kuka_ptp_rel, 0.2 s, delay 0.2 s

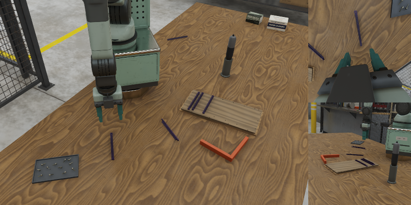R joints 17 38 1 139 -10 3 -2, 295 -111 101, 0 0 -100, -7 -100 0, 60. Camera 1068 -147 809, -74 19 -65, 24 97 1

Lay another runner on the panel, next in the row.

PTP_REL {A1 -0.04, A2 0.78, A3 -0.02, A4 -0.76, A5 0.01, A6 -0.02, A7 0.00}
GRIP(20.2)
